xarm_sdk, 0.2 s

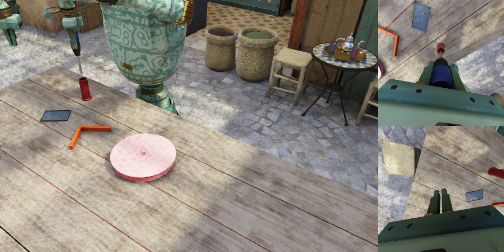R 437 -406 252, 0 0 -100, -61 79 0, 7. L 310 -139 273, 1 0 -100, -72 -70 0, 37. Base. Camera 1134 1020 836, -66 -45 -60, -57 82 1
right.set_servo_cartesian([437.0, -406.3, 251.9, 180.0, 0.2, -142.6])
right.set_gripper_position(51)
left.set_servo_cartesian([310.4, -138.9, 272.7, -179.9, -0.4, -45.9])
left.set_gripper_position(283)
base.move(0.0, 0.0, 0.0)

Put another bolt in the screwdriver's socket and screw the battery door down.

right.set_servo_cartesian([436.9, -406.6, 251.8, 180.0, 0.2, -142.6])
right.set_gripper_position(64)
left.set_servo_cartesian([310.2, -139.3, 273.7, -180.0, -0.4, -45.9])
left.set_gripper_position(0)
base.move(0.0, 10.8, 0.0)
